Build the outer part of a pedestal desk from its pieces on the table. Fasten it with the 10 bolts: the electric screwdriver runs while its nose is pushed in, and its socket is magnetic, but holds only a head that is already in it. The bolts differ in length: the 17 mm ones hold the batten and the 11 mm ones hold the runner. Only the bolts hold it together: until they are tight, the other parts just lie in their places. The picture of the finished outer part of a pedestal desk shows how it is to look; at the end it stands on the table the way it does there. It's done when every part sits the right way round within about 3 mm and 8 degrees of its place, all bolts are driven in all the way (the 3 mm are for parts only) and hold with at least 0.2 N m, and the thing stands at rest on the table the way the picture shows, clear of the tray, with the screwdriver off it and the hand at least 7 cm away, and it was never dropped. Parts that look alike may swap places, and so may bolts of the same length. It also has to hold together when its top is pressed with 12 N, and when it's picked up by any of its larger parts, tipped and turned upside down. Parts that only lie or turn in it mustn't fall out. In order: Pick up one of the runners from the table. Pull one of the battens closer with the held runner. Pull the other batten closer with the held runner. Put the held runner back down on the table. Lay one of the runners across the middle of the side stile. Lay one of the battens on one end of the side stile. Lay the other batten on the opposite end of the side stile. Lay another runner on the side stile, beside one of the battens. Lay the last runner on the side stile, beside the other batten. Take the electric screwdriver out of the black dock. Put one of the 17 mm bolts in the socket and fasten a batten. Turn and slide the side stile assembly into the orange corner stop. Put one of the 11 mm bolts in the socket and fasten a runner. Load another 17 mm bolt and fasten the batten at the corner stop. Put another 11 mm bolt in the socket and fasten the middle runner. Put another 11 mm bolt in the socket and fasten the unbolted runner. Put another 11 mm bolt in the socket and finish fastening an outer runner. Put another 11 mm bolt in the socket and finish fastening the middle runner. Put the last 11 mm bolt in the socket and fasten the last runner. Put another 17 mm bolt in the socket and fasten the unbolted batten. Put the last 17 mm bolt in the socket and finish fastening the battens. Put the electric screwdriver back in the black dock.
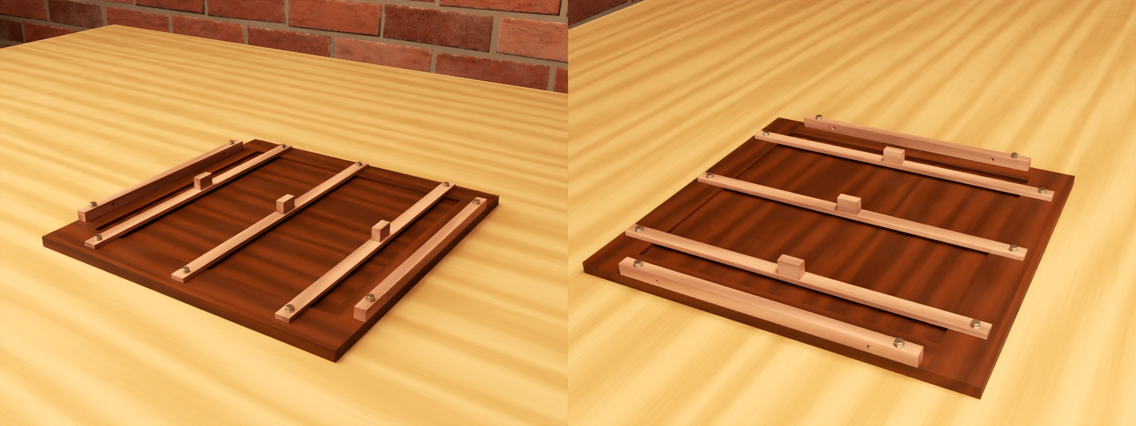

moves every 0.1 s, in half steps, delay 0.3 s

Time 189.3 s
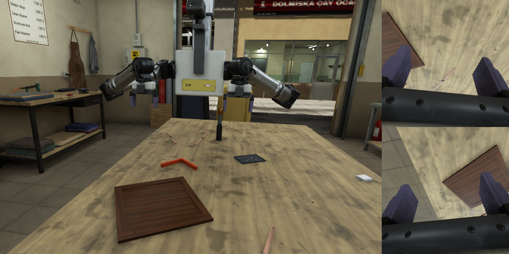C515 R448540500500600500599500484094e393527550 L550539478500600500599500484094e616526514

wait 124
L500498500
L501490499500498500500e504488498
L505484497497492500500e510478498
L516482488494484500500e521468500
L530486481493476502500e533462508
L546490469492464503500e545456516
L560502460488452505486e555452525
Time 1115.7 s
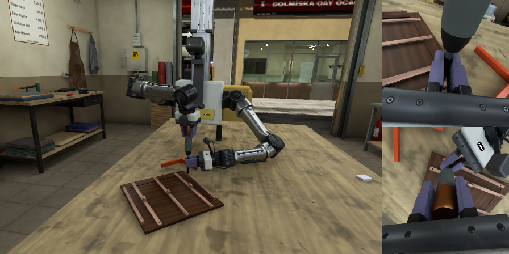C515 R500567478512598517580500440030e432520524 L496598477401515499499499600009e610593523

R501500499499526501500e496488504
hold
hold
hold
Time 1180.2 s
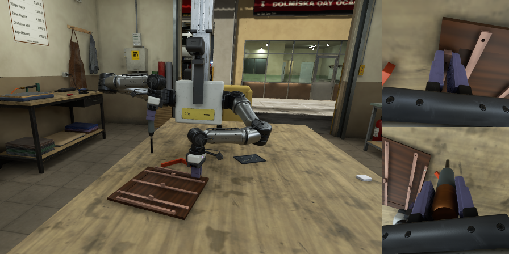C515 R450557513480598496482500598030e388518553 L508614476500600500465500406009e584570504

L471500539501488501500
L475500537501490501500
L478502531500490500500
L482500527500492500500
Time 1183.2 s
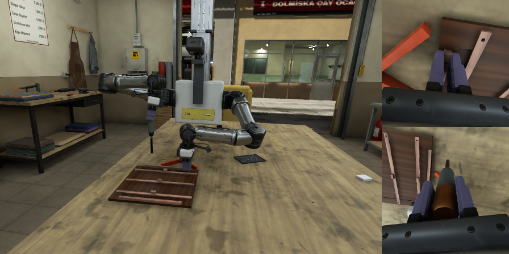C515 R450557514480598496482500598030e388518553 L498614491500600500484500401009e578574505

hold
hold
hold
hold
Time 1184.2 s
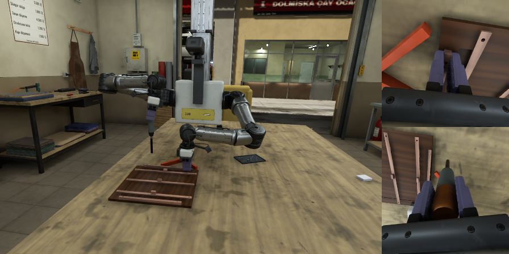C515 R450557514480598496482500598030e388518553 L498614491500600500484500401009e578574505

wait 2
L499500504
L499500507
L499500510
L501500511
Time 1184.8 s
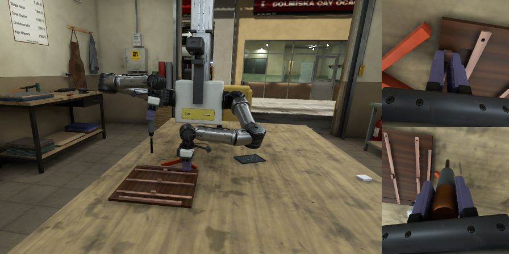C515 R450557514480598496482500598030e388518553 L498614491500600500484500401009e578574505

L501500511
L501500508
L500500506500502500500
L500500506
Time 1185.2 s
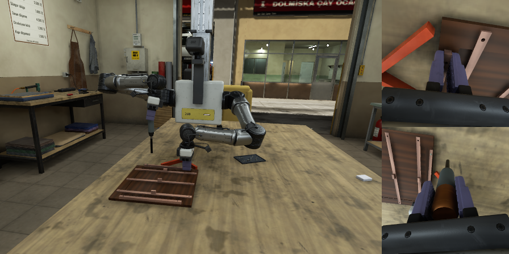C515 R450557513480598496482500598030e388518553 L498614492500600500484500401009e578574505

hold
L500500506
L500500506
L502500507
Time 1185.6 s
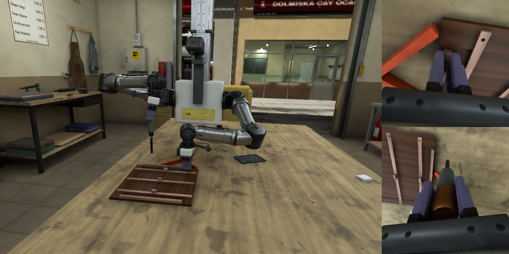C515 R450557513480598496482500598030e388518553 L498614493500600500484500401009e578575505

hold
L500500503500500500500
hold
hold
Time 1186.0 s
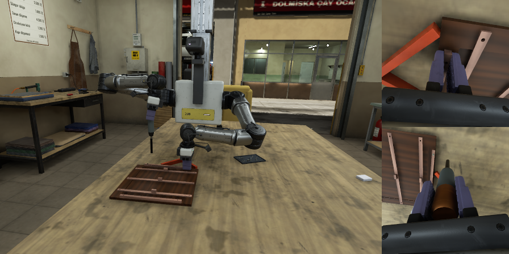C515 R450557513480598496482500598030e388518553 L498614493500600499484499401009e579575505

hold
hold
hold
hold
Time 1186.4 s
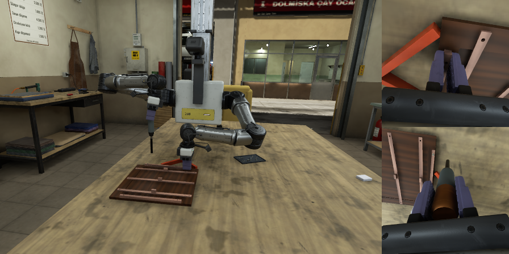C515 R450557513480598496482500598030e388518553 L498614493500600499484499401009e579575505

hold
hold
hold
hold
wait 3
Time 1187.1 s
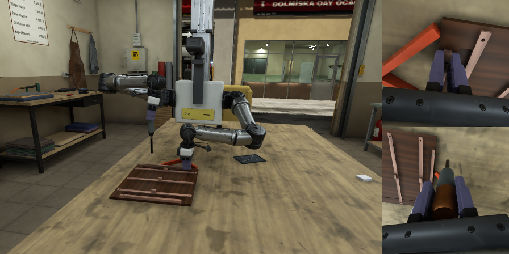C515 R450557513480598496482500598030e388518553 L498614493500600499484499401009e579575505

hold
hold
hold
hold
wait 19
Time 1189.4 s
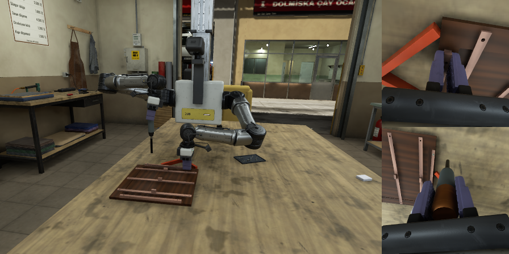C515 R450557513480598496482500598030e388518553 L498614493500600499484499401009e579575505

hold
hold
hold
L502500504
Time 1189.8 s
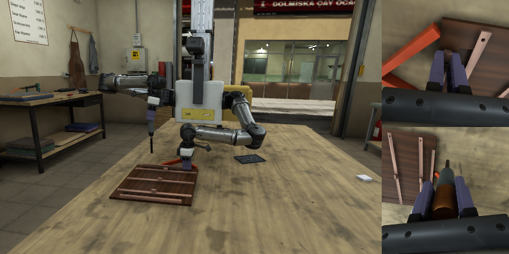C515 R450557513480598496482500598030e388518553 L498614493500600499484499401009e579575505

hold
L502500507503500500500
L503500508
L502500510
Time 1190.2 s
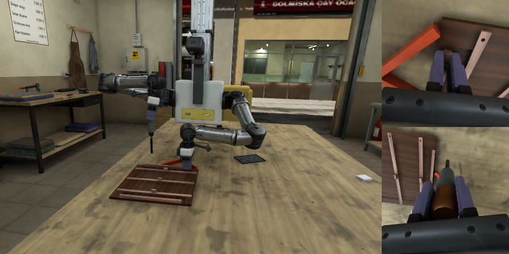C515 R450557513480598496482500598030e388518553 L498614493500600499484499401009e579575505

L504500511
L502500513504500498500
hold
L502500515506498500500
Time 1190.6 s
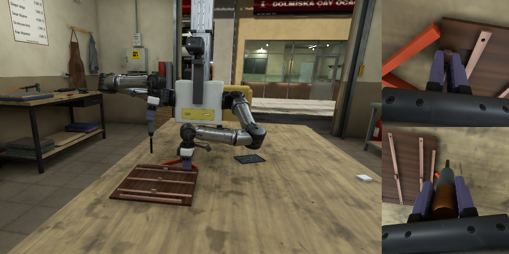C515 R450557513480598496482500598030e388518553 L498614493500600499484499401009e579575505

L504500517
hold
hold
hold
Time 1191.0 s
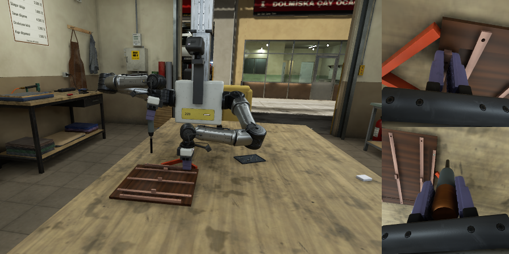C515 R450557513480598496482500598030e388518553 L498614493500600500484500401009e579575505

hold
hold
hold
hold
